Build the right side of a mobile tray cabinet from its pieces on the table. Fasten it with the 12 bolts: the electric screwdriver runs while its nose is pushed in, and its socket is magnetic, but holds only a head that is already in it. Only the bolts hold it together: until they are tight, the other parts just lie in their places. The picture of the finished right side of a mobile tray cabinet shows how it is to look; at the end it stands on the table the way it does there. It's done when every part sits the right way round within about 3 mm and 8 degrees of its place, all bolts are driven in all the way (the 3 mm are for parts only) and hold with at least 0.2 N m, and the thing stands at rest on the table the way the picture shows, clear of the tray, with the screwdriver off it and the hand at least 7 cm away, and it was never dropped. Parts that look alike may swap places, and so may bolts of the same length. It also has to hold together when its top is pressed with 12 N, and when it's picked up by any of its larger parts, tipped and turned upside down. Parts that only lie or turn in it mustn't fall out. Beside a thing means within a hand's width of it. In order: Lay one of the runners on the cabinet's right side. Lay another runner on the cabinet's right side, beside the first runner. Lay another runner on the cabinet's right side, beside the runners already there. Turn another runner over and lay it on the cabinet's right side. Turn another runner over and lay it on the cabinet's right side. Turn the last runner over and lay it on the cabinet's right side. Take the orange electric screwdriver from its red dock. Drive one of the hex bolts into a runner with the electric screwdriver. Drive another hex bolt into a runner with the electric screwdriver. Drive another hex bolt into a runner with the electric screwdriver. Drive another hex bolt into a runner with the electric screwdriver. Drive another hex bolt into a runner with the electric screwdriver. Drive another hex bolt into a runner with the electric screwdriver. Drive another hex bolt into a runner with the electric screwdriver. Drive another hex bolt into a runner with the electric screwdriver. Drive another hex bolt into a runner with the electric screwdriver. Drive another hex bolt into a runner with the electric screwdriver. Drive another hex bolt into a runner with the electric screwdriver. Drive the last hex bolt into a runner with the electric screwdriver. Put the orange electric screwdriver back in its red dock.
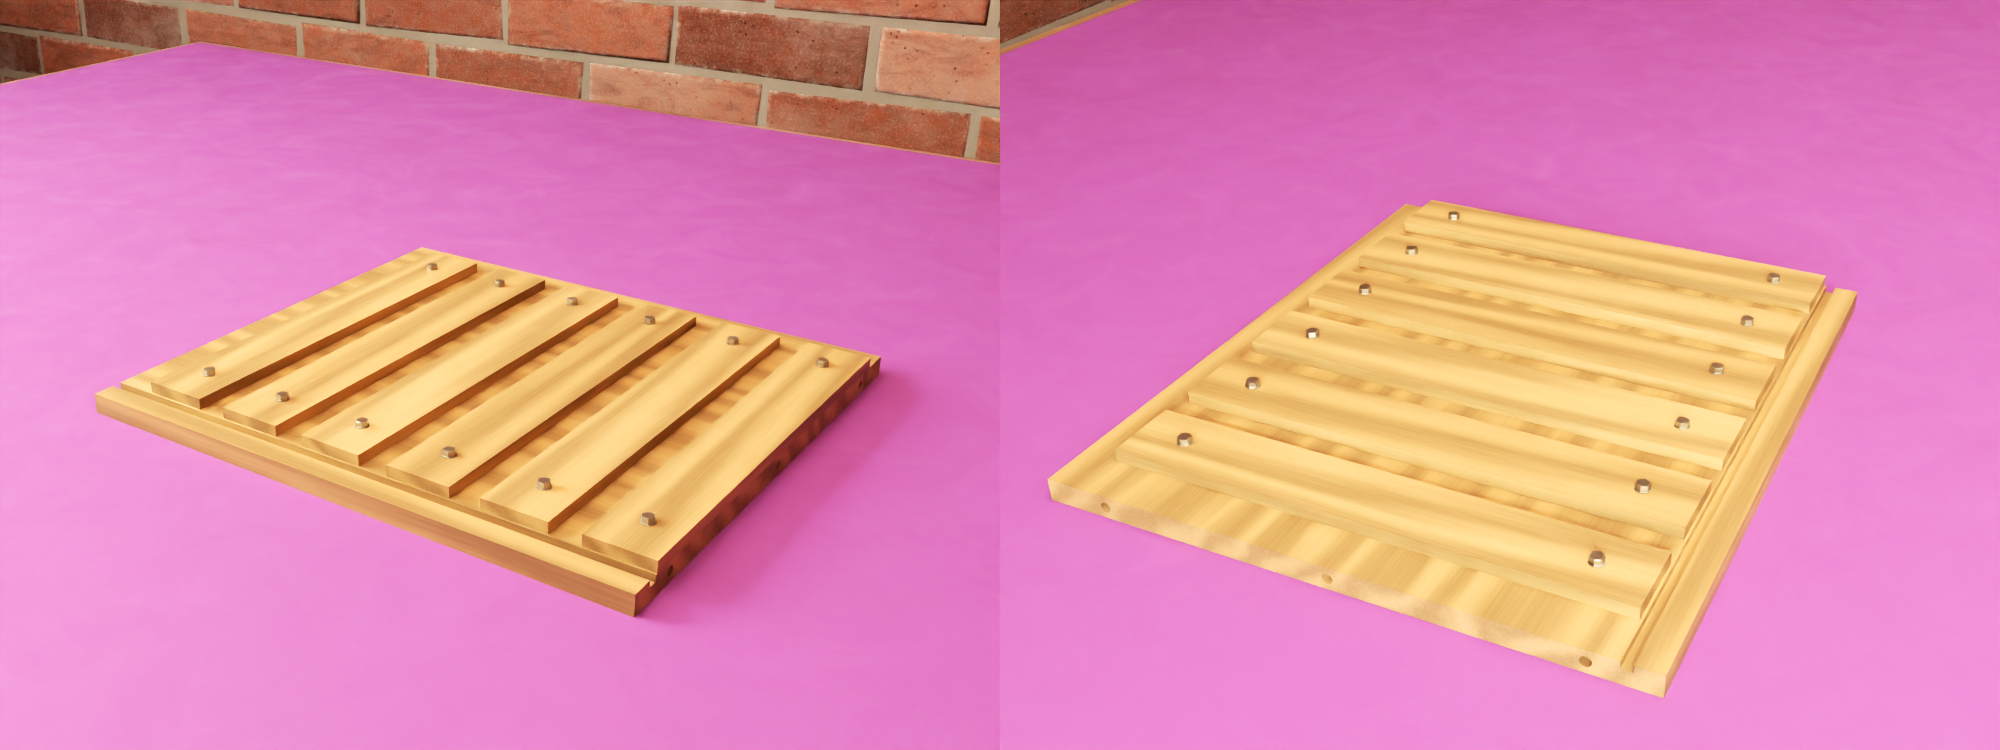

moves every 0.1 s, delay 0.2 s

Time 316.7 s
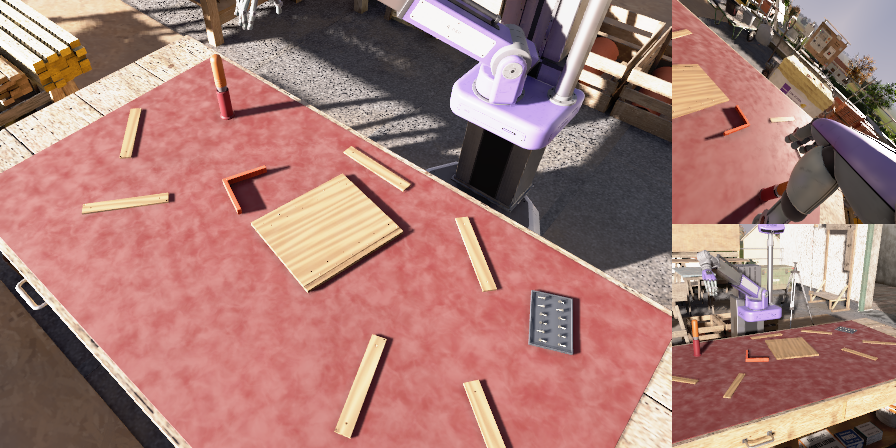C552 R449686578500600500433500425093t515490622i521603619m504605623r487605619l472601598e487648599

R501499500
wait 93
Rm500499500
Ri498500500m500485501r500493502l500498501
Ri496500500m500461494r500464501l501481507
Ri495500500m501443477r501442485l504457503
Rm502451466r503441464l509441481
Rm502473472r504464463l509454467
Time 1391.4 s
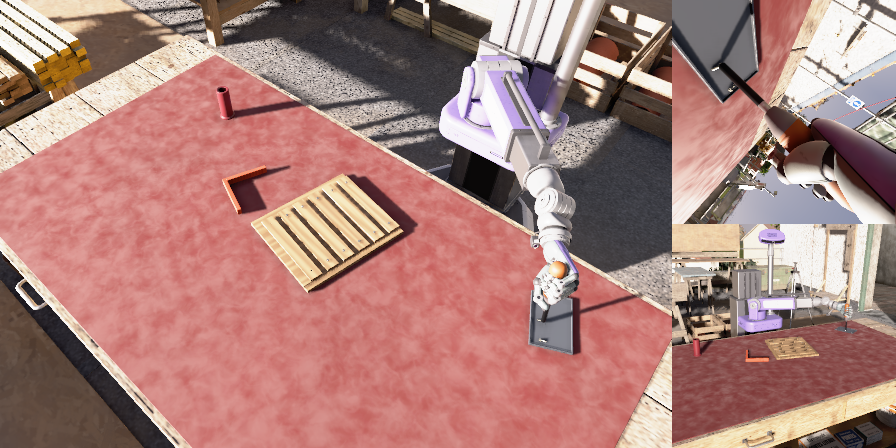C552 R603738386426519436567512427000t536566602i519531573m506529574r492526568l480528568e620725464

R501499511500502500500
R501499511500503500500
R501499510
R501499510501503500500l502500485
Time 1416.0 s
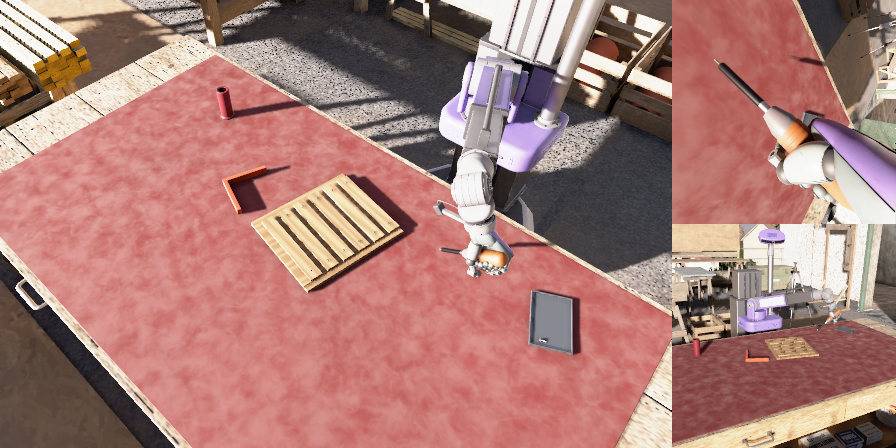C552 R575747405481570431578553532000t536566601i519531573m505529574r491526568l480527568e573702451

R444491513495515501500
R444491515494514501500t498503499
R444491517494514501500
R446491519495514501500l503501485
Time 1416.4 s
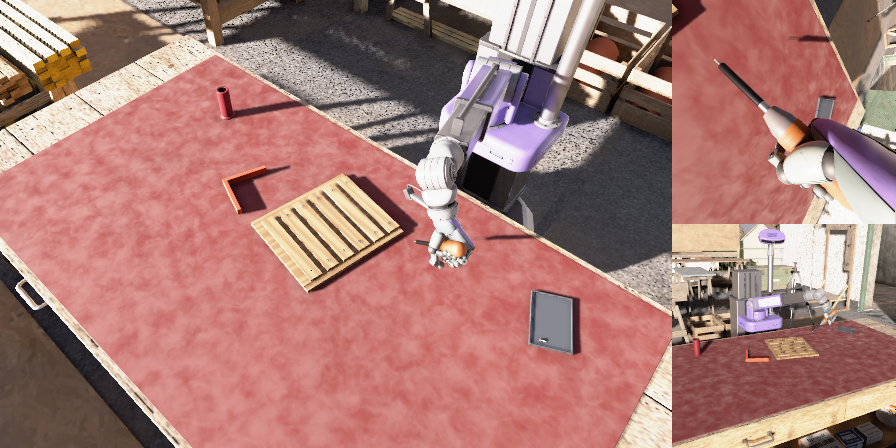C552 R553744409467564431583555512000t536566601i519531573m505529574r491526568l480527568e558701460

R447490520495515501500
R446489521495515501500i502499493
R446490521495514501500
R447492522494514501500
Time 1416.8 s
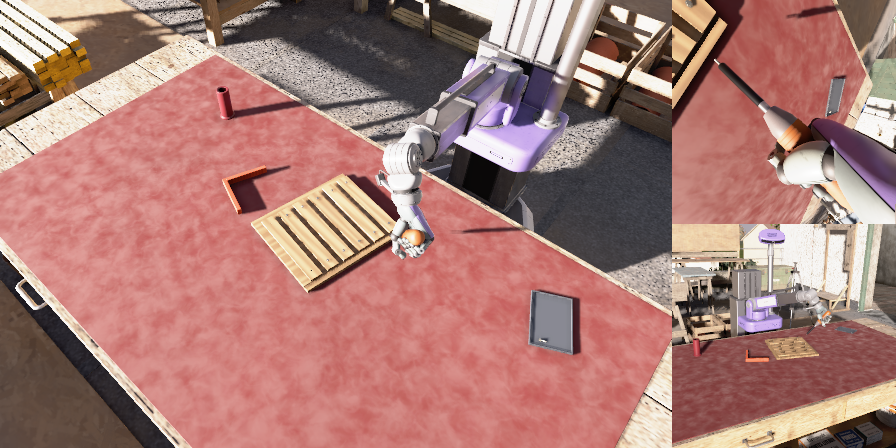C552 R531741416453559434583556491000t536565602i519531573m505529574r491526568l480528568e545700469

R448494524494514501500r501501488
R449495525494514501500
R448493525495514502500i501500492m500500498
R449493526495515502500l502500485
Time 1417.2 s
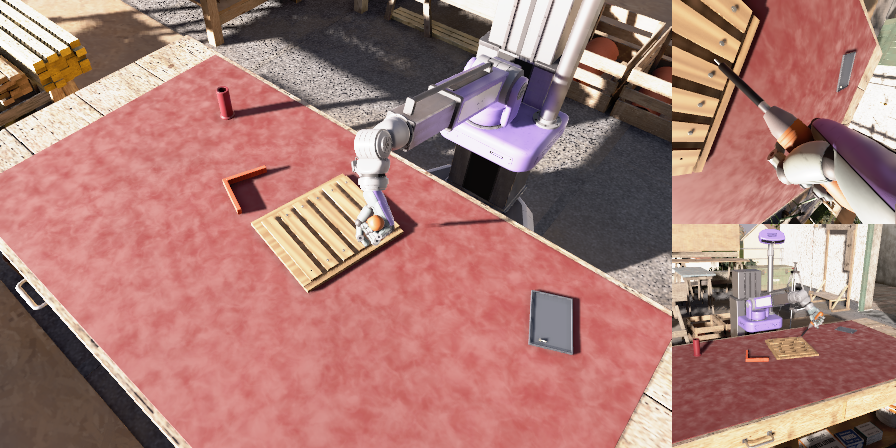C552 R506738425439552440578554469000t536565602i520531574m505529574r492526568l480528568e529701481

R449493527494515501500r500501488
R449494528494514501500
R448495529494514502500
R450495528494514502500i500499493
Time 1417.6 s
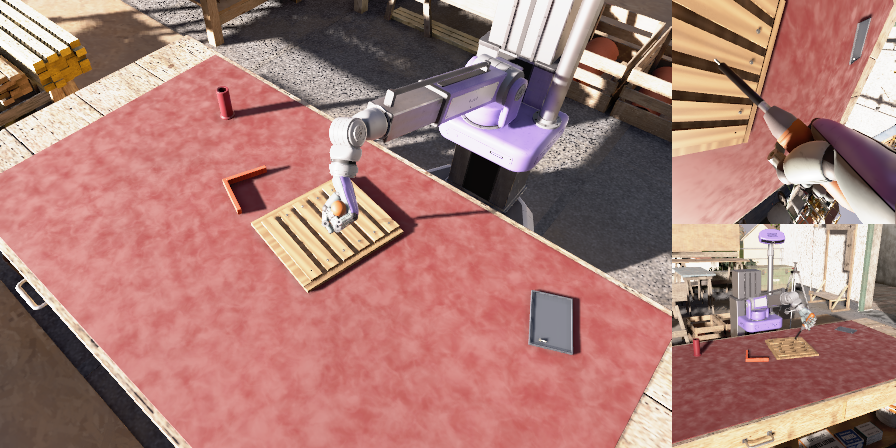C552 R487736434429547448570553452000t536565602i519532573m505529574r492526568l480527568e521701488

R451496527494515502500t498503499
R453496527494515502500r499501488
R455497528494515503500
R459498527494513503500
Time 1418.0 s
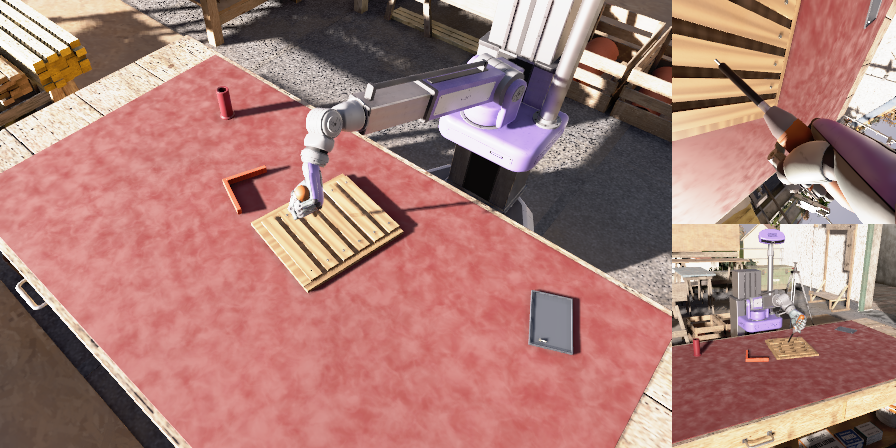C552 R464734446418541460557548433000t536565602i519532573m505529574r492526568l480527568e507704498

R465500523495511502500l502501486
R475502516496508501500
R485504510498505501500
R493503505499503500500t498503498
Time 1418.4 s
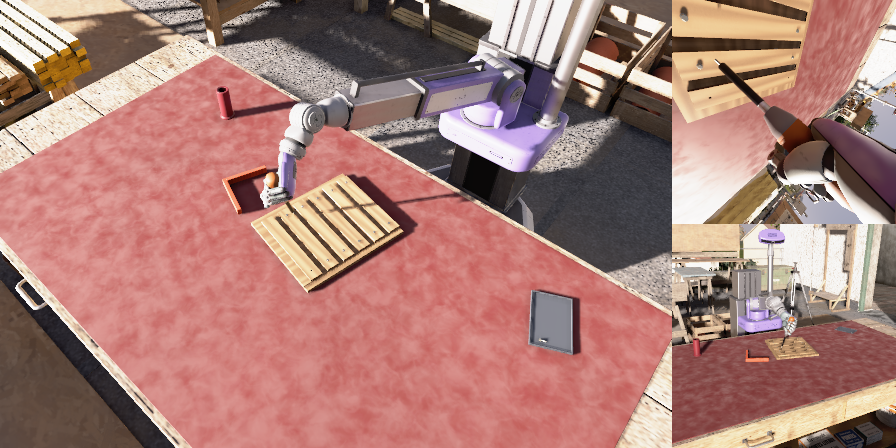C552 R448734456411536471543544421000t536565602i519532574m505529574r491526568l480527568e499707504

hold
Rr500501488
Rm500500499
Ri501499493
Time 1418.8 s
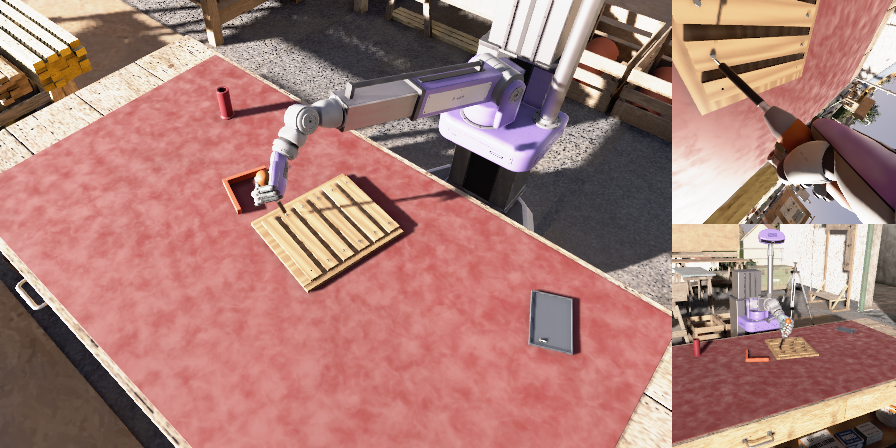C552 R445736457410534474540543419000t536565602i519532574m505529574r491526568l480528568e498708505

hold
Rl502501485
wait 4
R501498501500500499500
hold
hold
Rr501501488
Rm501500498
hold
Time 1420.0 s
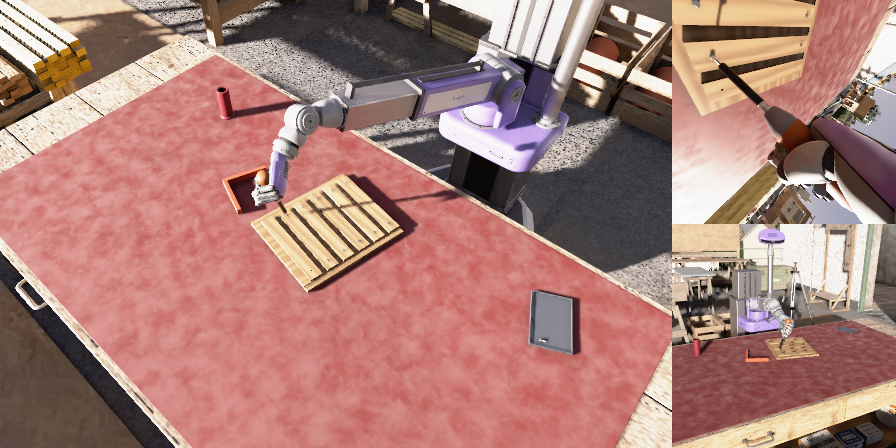C552 R445736457410535474540543419000t536565602i519532574m506529574r492526568l480528568e498708505

hold
R500499500m500500498r500501488l503501485
R498499499
R493499497
R488499494l502500485
R485499492499500500500
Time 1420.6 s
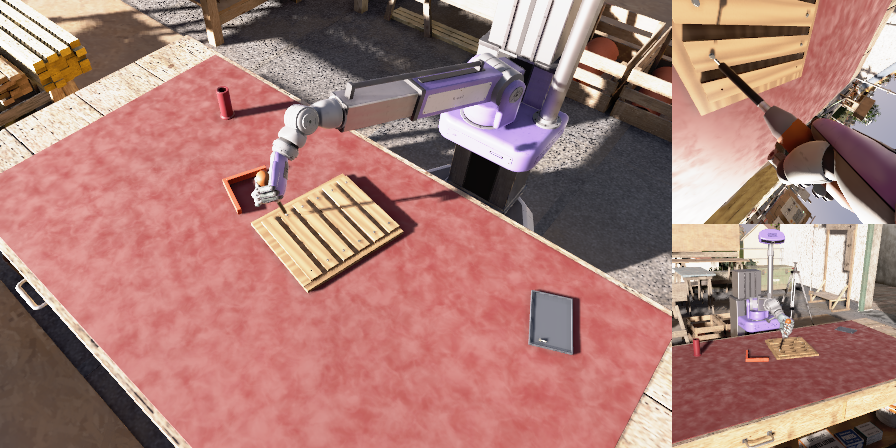C552 R444736457410535474540543419000t536565602i519532574m506529574r492526568l480528568e498708505

R484499491m499500498r499501488
R487499493
R491498496
R496498498
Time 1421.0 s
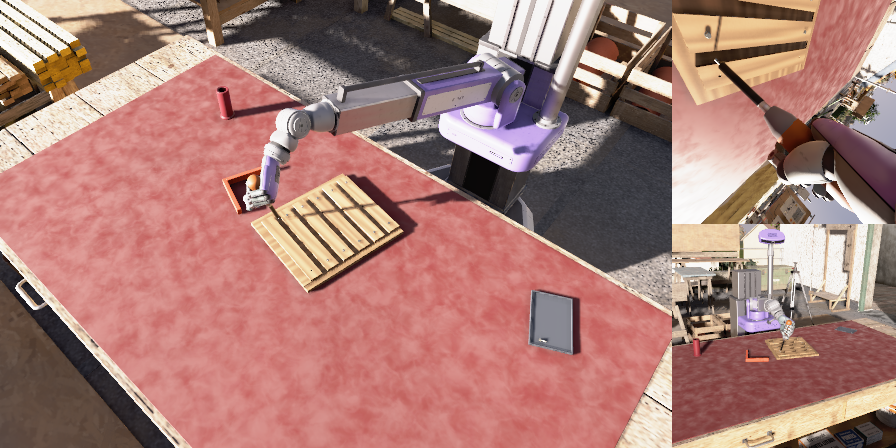C552 R439736454410534474540542419000t536565602i519532574m506529574r492526568l480528568e493709502

R498499499499500499500
R499501500
R499501500r500501488
R499501500m501499498
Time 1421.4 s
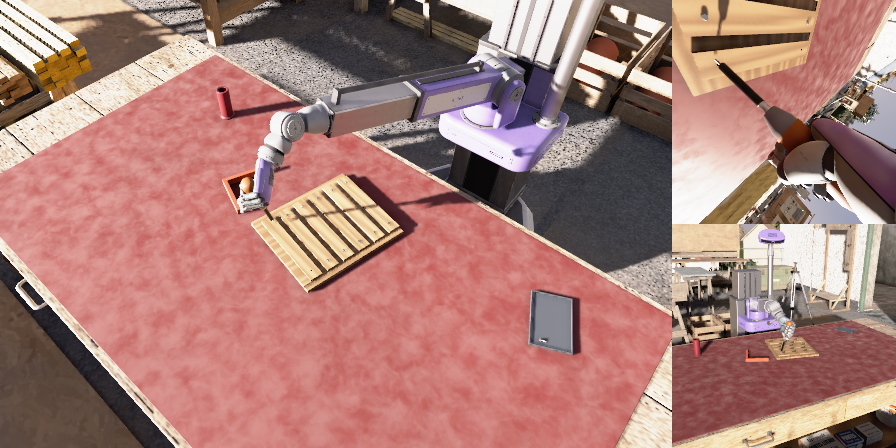C552 R436737452410534473540542418000t536565602i519532574m505529574r491526568l480528568e490709500

hold
hold
hold
hold
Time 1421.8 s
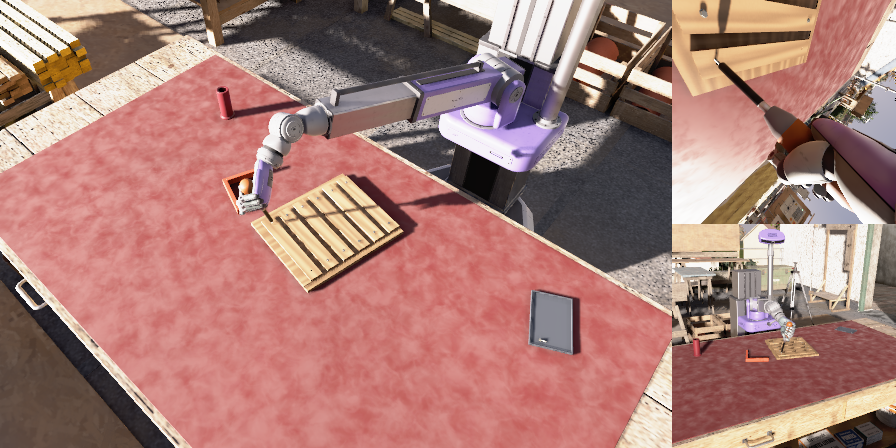C552 R436737452410535473540541418000t536565602i519532573m506529574r491526568l480528568e489710500

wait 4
Rm500500498
hold
R500499501
R499498500
R498498500r501501488
R499498499i501498493m499500499
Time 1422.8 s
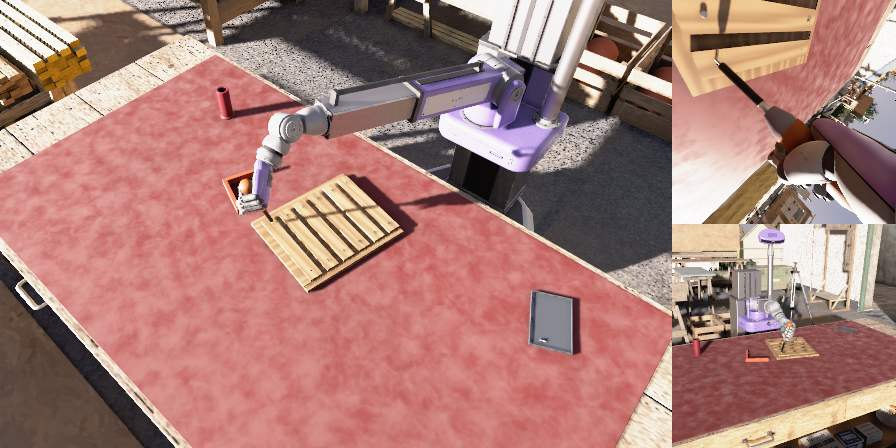C552 R436737452410535473540542418000t536565602i519532573m506529574r491526568l480528568e489709500

hold
R500498499
hold
R500498500499500501500r500501488
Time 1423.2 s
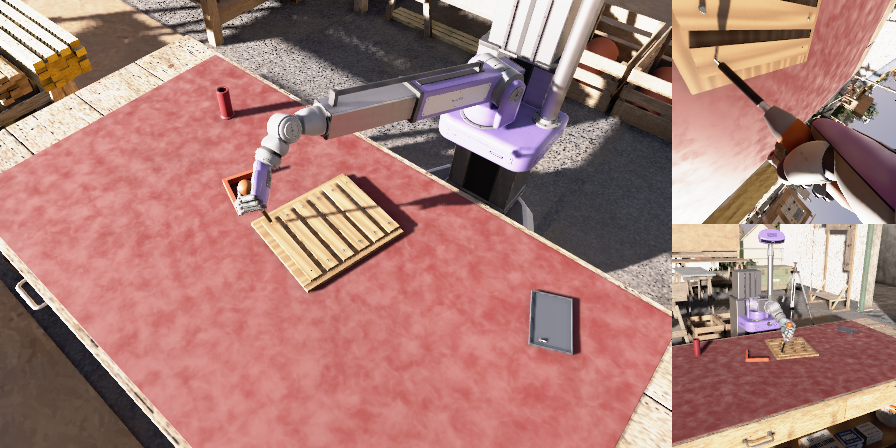C552 R435737451410535473540542418000t536565602i519531574m505529574r492526568l480528568e488709499

R502496504497500502500
R505494508494500503500i501499493m501500498
R508492513490500505500
R510492517488499507500
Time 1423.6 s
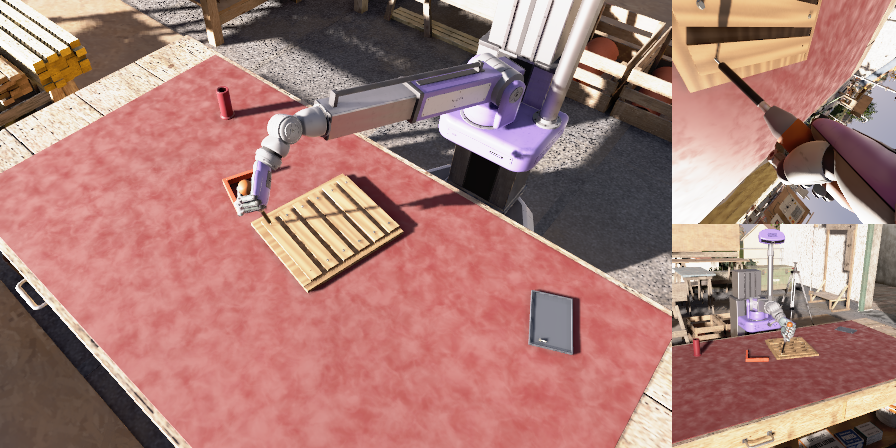C552 R435737451410533473540541418000t536565602i519531574m505529574r492526568l480528568e489710500

R511493519487499508500r499501489
R510494518487500507500
R508496515490500506500
R506498511493500504500
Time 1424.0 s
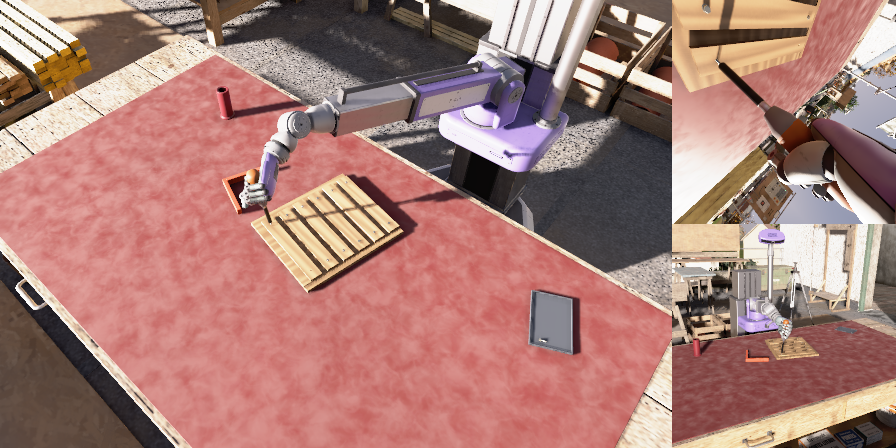C552 R438734457408521468537531413000t536565602i519531574m506529574r492526568l480528568e495715509

R504500506
R502501503
R502501501i501500493
hold
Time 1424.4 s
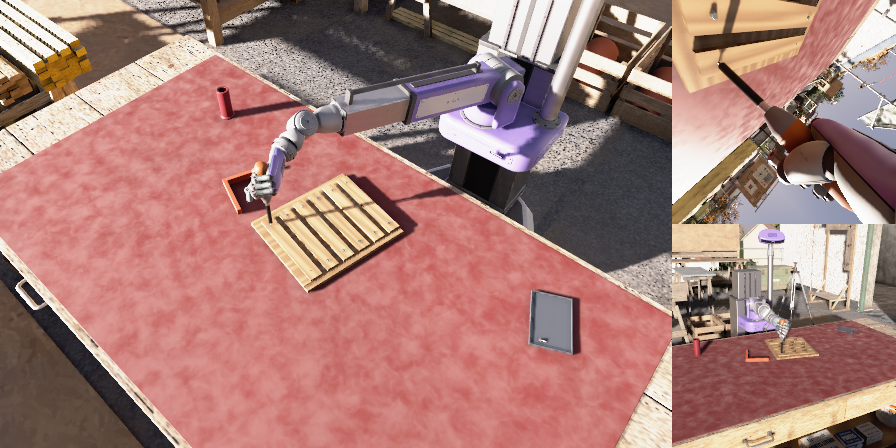C552 R441733461407512466536524410000t536565602i519531574m506529574r491526568l480528568e499721515

R502500500t498504498
Rr500501489
R500499501
R498499503
R498499503m499500498
Rt498503498
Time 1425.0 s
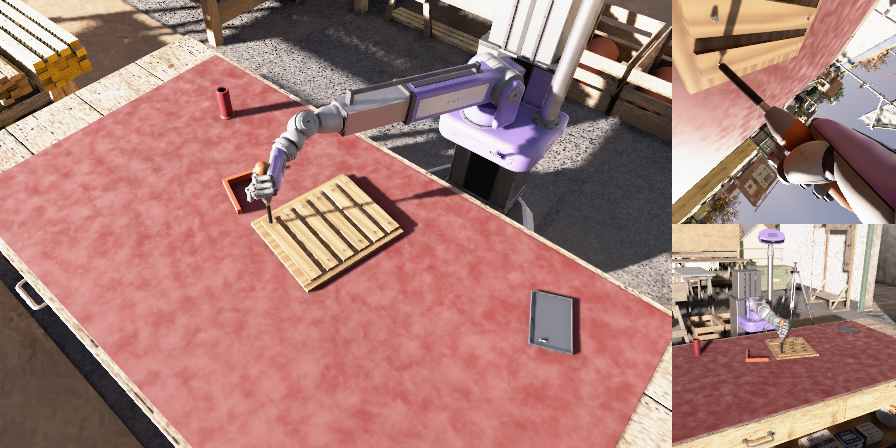C552 R441734461407512466536524410000t536566602i519532574m506529574r491526568l480528567e499720515

R502498501r501501489
R503498501
R503498501
R502499501m501500498l502500484
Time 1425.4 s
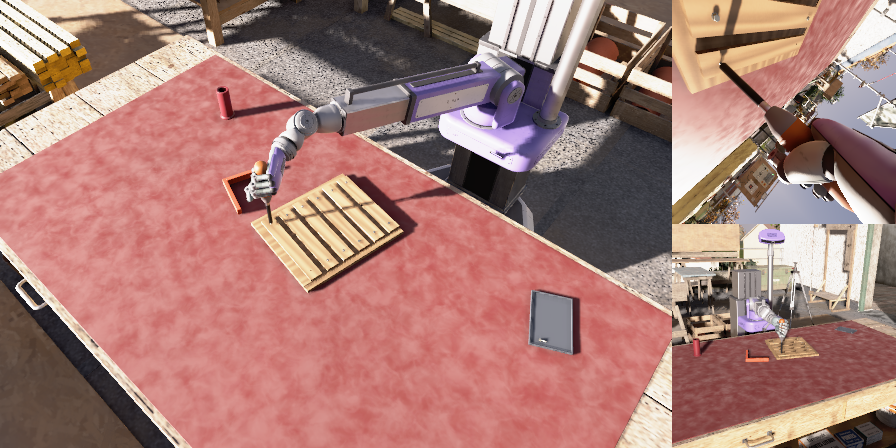C552 R440734461407512467535523409000t536566601i519532574m505529574r492526568l480528567e499720515

R501499500t498502499
R499499498r500501489
hold
hold
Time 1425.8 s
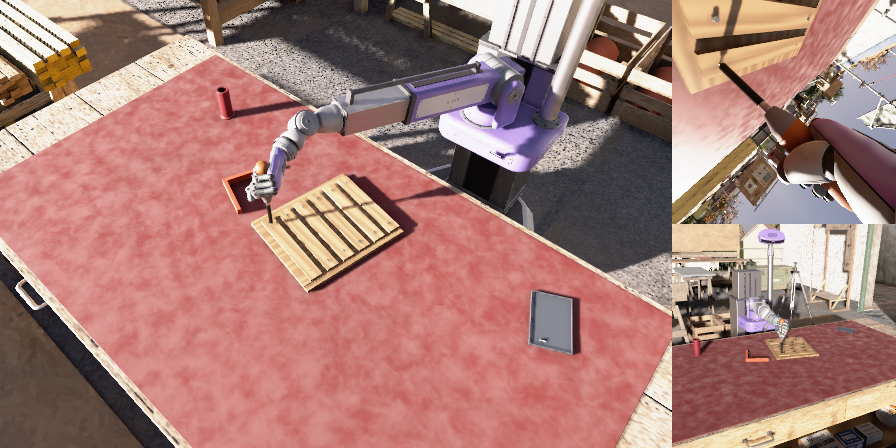C552 R441733461406511466535523409000t536566601i519532574m506529574r492526568l480527567e499721515

R500498502l503501485
R501498502
Rt498502499i501499492r499501489
hold
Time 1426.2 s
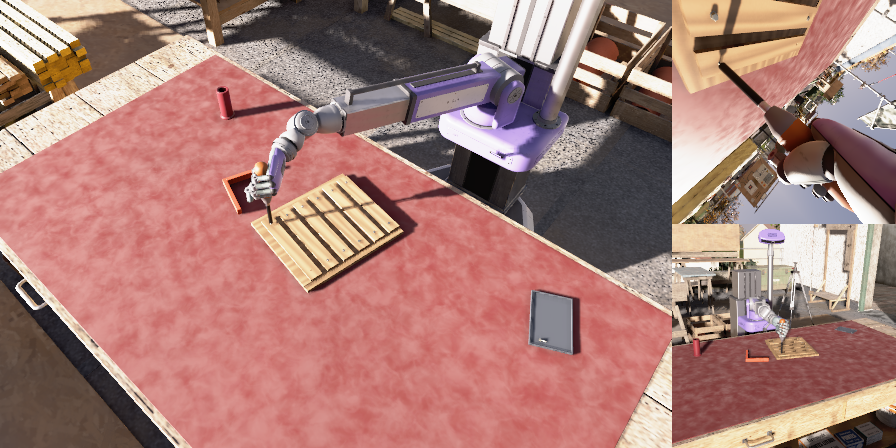C552 R440734461407512466536524410000t536565601i519532574m506529574r492526568l480528567e499720515

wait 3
Rm500499499l502500485
Ri501499493
hold
R500500501r500501489
R500502501
R500503501m499500498
R499504501
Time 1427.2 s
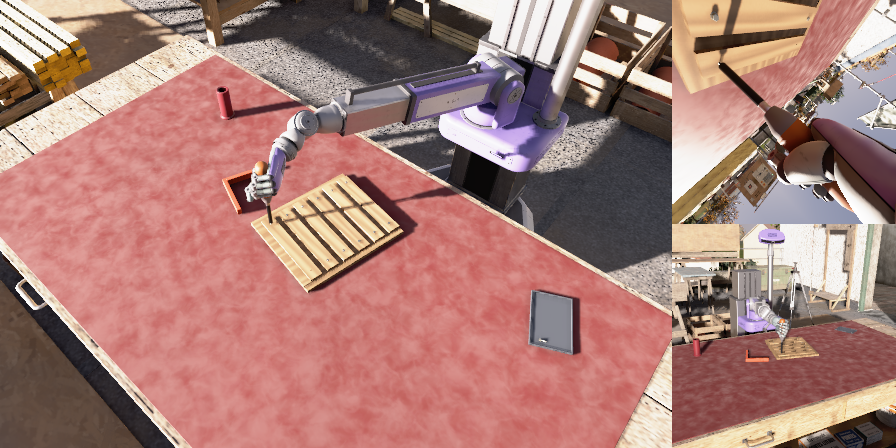C552 R441734461407512466535524410000t536565601i519531573m506528574r491526568l480527567e499720515

hold
hold
R499502500
Rt498503499m501500498
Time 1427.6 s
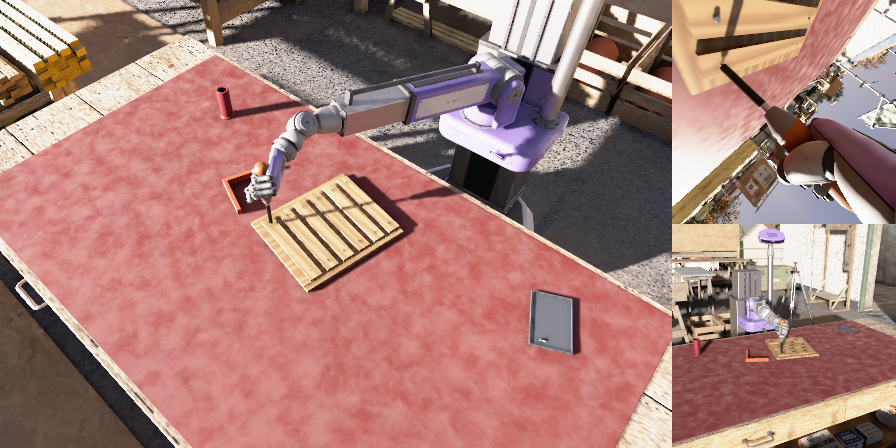C552 R440734461407513467536523410000t536565601i519531574m505529574r491526568l480527567e498721515

hold
hold
hold
hold
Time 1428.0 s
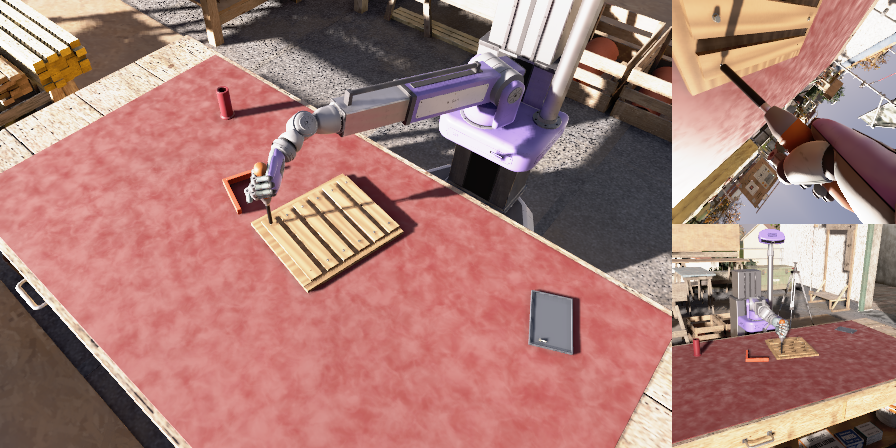C552 R440735461407513467536523410000t536565602i519531573m505529574r491526568l480527567e498721515

Rr501501489
hold
R500502501
hold
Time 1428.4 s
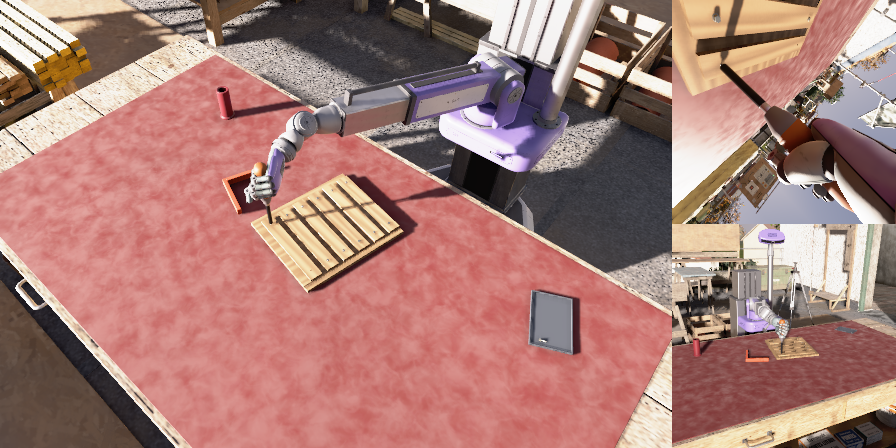C552 R440735461407513467536523410000t536565602i519531573m506529574r492526568l480527567e498721515

Rr500501489
hold
hold
Rm500501498l503501485
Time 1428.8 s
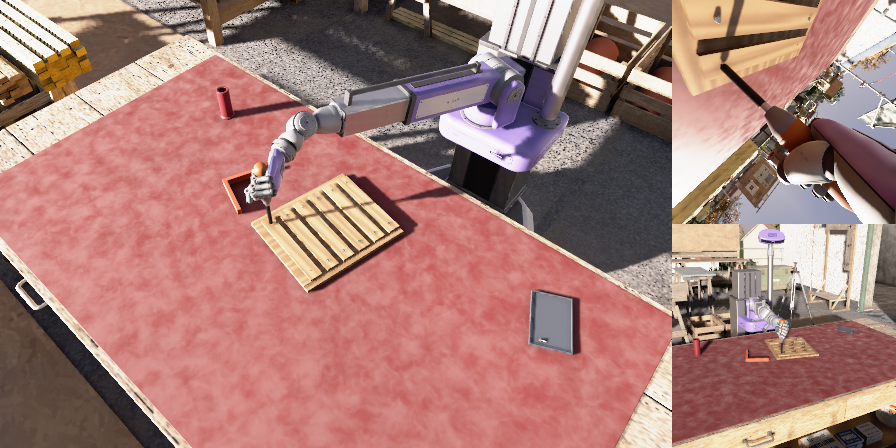C552 R440735461407513467536523410000t536565602i519531573m506529574r492526568l480527567e498721515

hold
Ri500499493
hold
hold
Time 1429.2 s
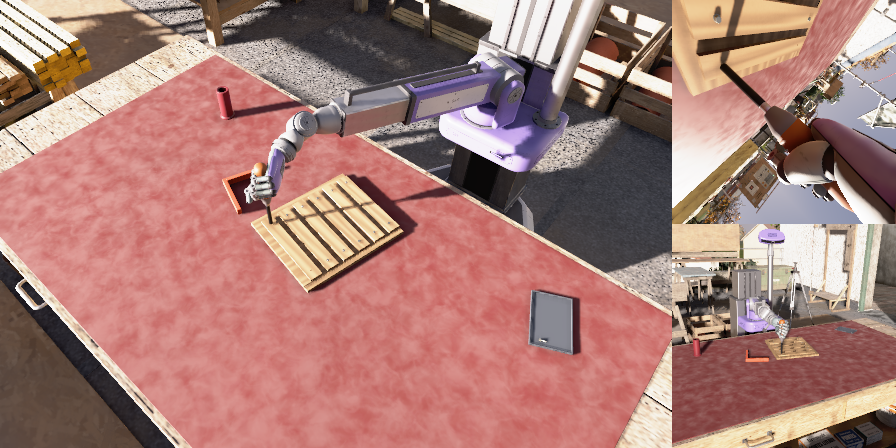C552 R440735461407513467536523410000t536565602i519531573m506529574r492526568l480528567e498721515

R500502501m500500499
hold
hold
R500502500m500499498
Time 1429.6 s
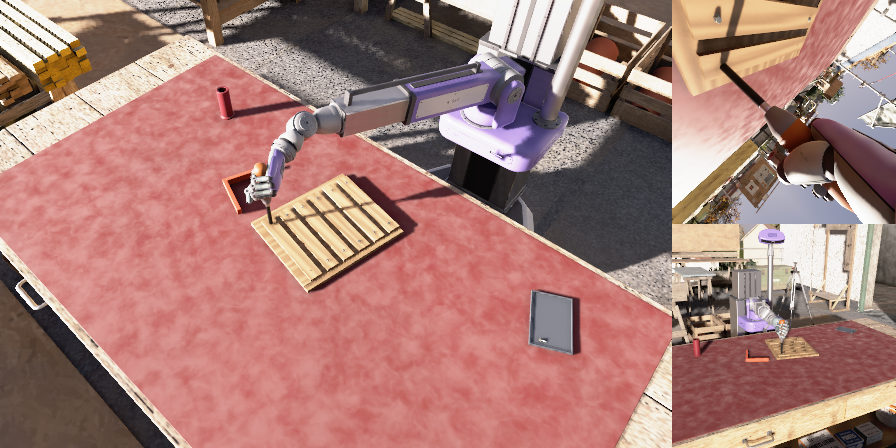C552 R440735461407513467536523410000t536565602i519532573m506529574r492526568l480528567e498721515

Ri501498493r499501489l502500485
hold
R500502501t498503498
Rr500501489
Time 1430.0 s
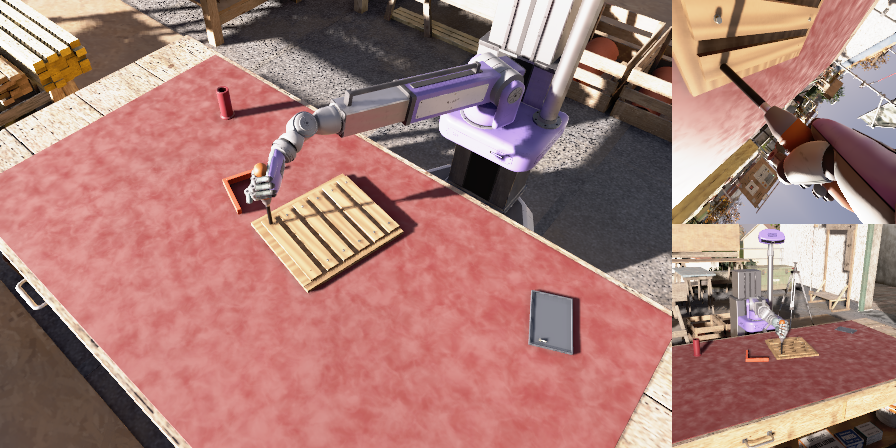C552 R440735461407513467536523410000t536565602i519531573m505529574r491526568l480527567e498721515

hold
hold
R500502501i501499493
hold
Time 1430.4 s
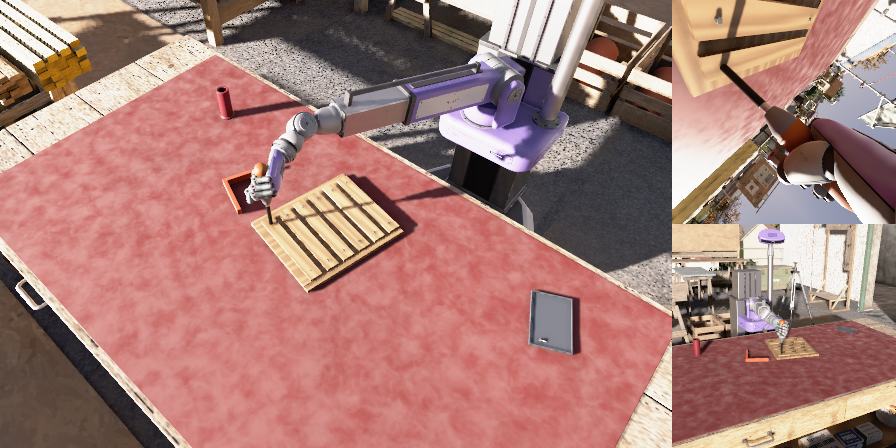C552 R440735461407513467536523410000t536565601i519531574m505529574r491526568l480527567e498722515

hold
R500502500i502499493
hold
Rr501501489l503501485
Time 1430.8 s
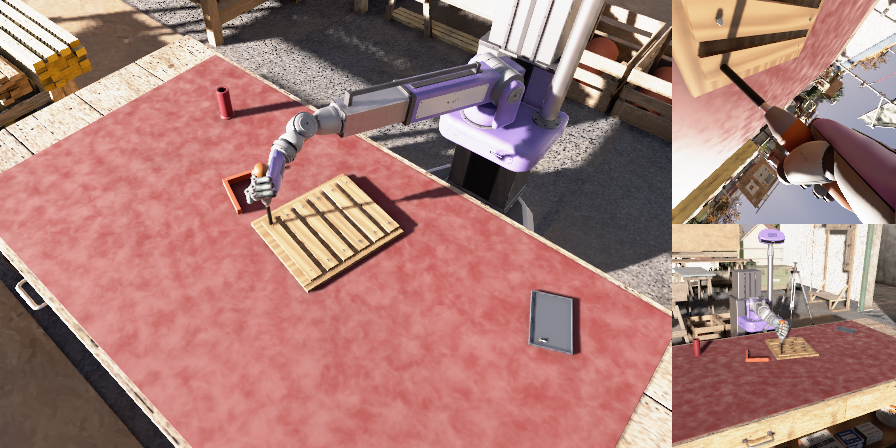C552 R440735461407513467536523410000t536565601i519531574m505529574r491526568l480527567e498722515

R500502501
hold
hold
hold
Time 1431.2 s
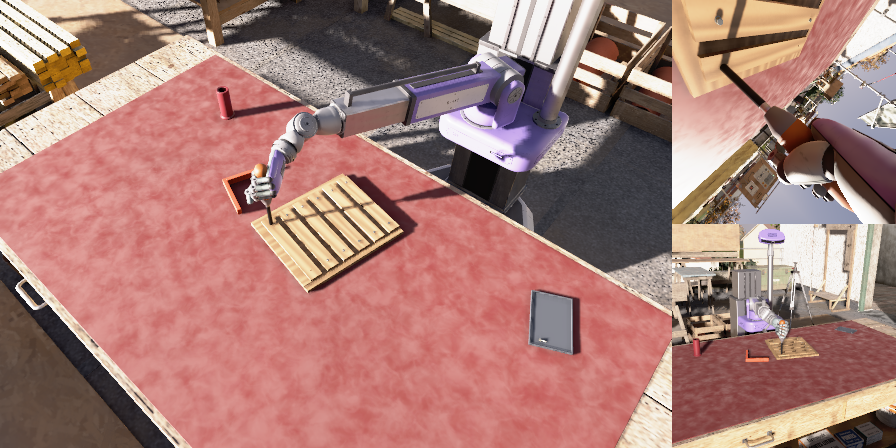C552 R440736461407513466536523410000t536565602i519531574m505529574r492526568l480528567e498722515

Ri501500493m500500498r500501489
R500503501
hold
hold
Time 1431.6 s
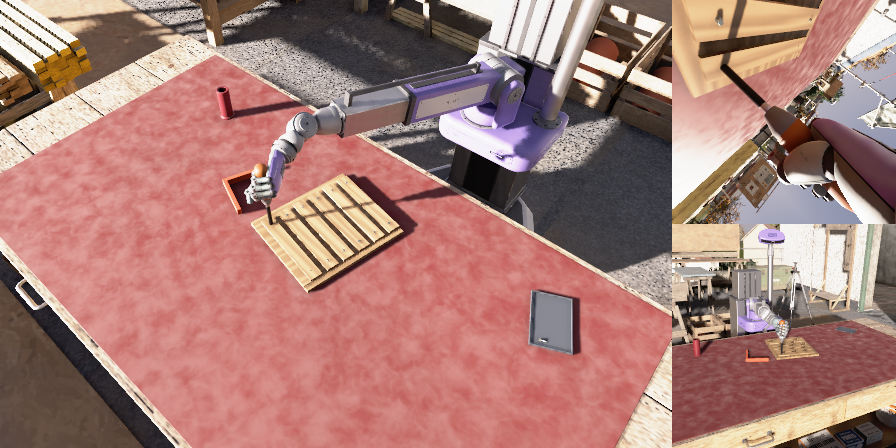C552 R440736461407513466536523410000t536565602i519531574m505529574r492526568l480528567e498722515

hold
R500502500
hold
hold
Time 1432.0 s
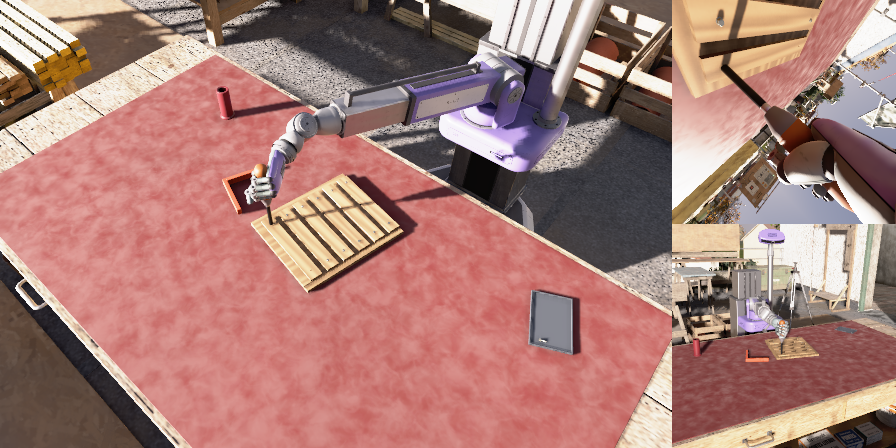C552 R440736461407513467536523410000t536565602i519532574m505529574r492526568l480528567e498722515

hold
hold
Rt499503498i500499492
Rm501500498l502500485
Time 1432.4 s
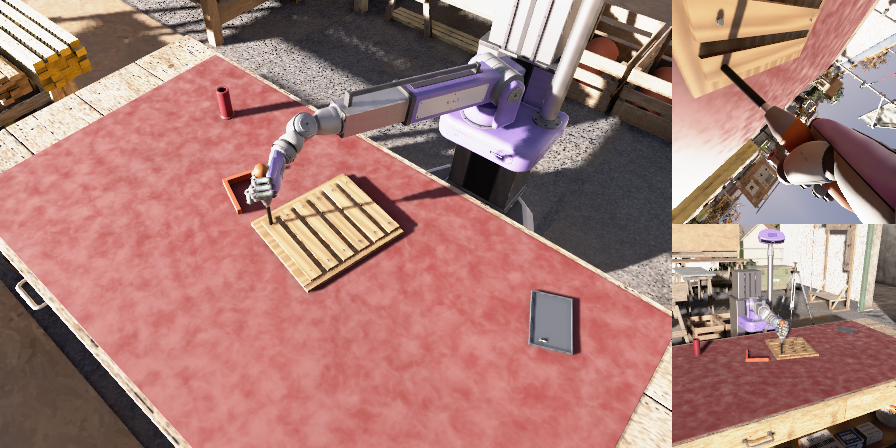C552 R440736461407513467536523410000t536565602i519532574m505529574r492526568l480528567e498722515

hold
hold
hold
hold
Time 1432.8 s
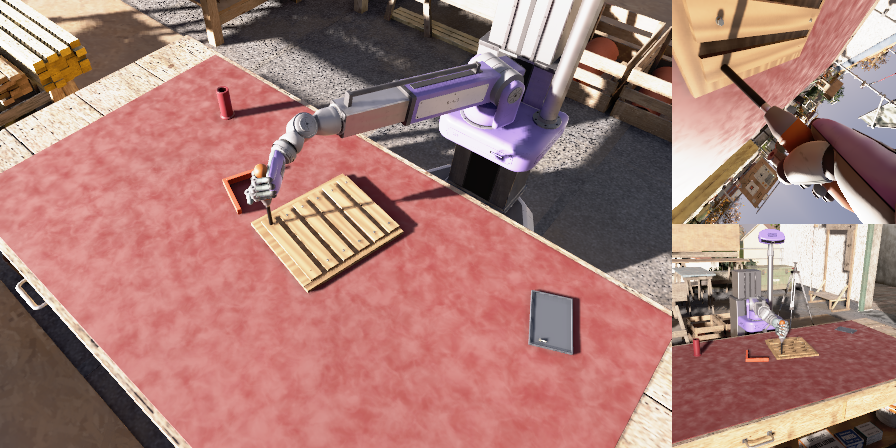C552 R440736461407513467536523410000t536565601i519531573m506529574r492526568l480527567e498722515

Rt498504499m500500498
hold
Rr499501489
Ri501499493
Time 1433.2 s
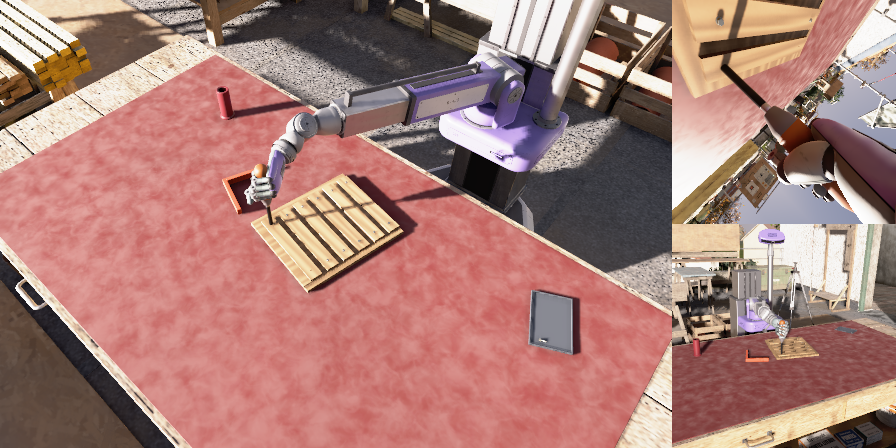C552 R440736461407513467536523410000t536566602i519531573m506529574r492526568l480527567e498722515

Rl503501485
Rm499500498r500501489
hold
hold
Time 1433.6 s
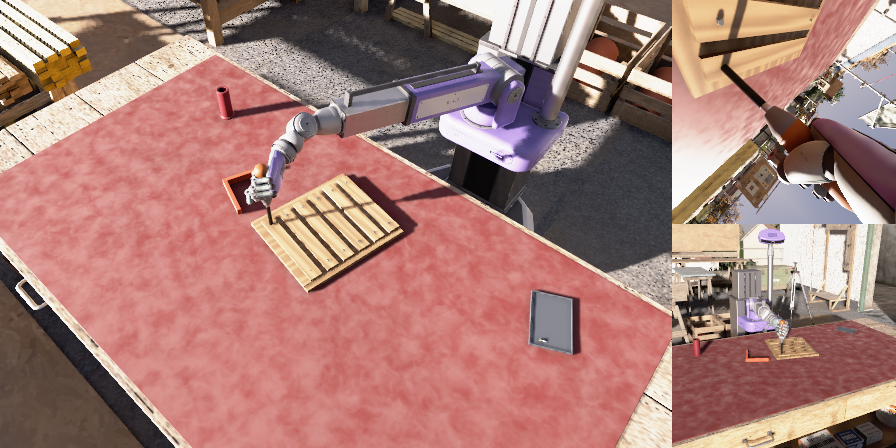C552 R440736461407513467536523410000t536565602i519531573m506529574r491526568l480527567e498722515

hold
hold
hold
Rm501500498
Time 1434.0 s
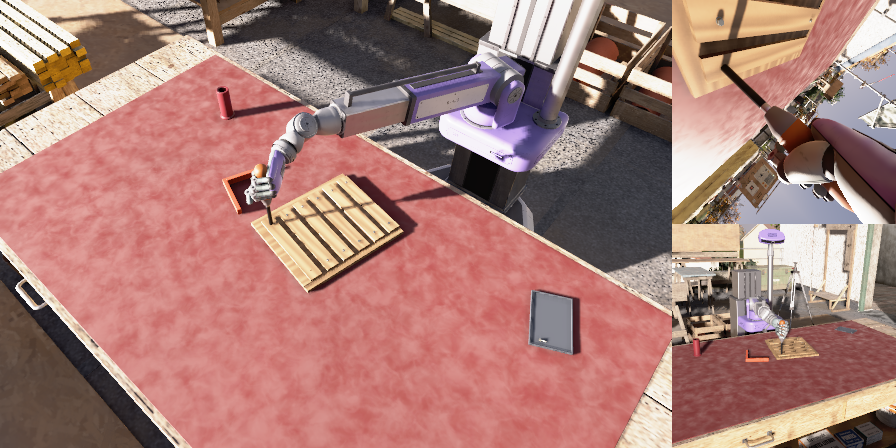C552 R440736461407513467536523410000t536565602i519531573m505529574r492526568l480527567e498722515

Rr501501489
Rt498503497
Ri502500493
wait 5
Rt498502499i501499493l502500486
hold
Rt498502500r500501489
hold
hold
hold
hold
Ri500499492
Rm499500497
hold
hold
Rt498503498l503501485
hold
Ri501499493m501500498r499500488
R500500500501500500500
R499500499503500498500
R494503494506500493500
R487506490509499488500r500501489
R484509488511499485500
R484511488512500484500
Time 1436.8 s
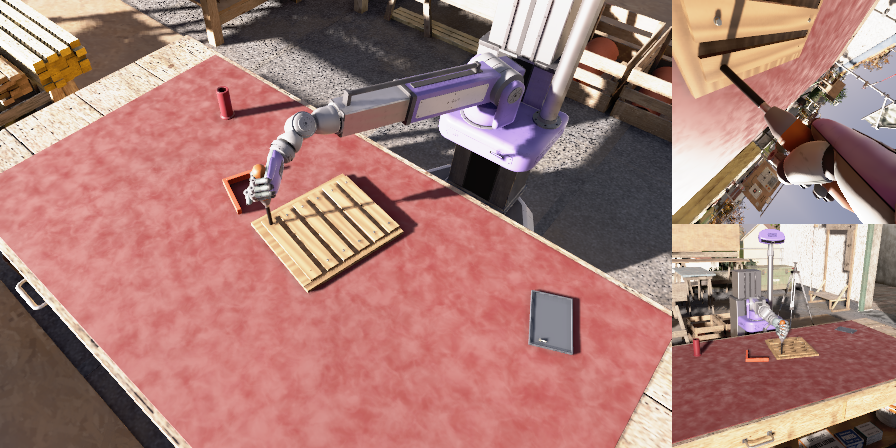C552 R438736459408520468537526411000t536565601i519531574m506529574r491526568l480527567e494718511

R485513488512500484500r501501489
R486512489511500485500
R488509493509500487500
R492504496506500491500
